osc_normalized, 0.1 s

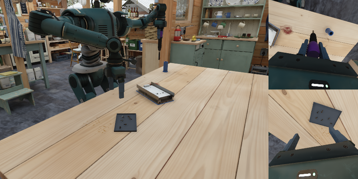R 447 -337 135, -1 0 -100, 89 -46 -1, 103. L 291 405 315, 0 0 -100, 1 100 0, 35. Base. Camera 939 -918 436, -52 77 -36, 83 56 0

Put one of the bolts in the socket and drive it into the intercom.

[0.076, -0.029, -0.078, -0.001, -0.006, -0.165, -0.99, 0.000, 0.000, 0.000, 0.000, 0.000, 0.000, 1.00, 0.000, 0.000, 0.000]
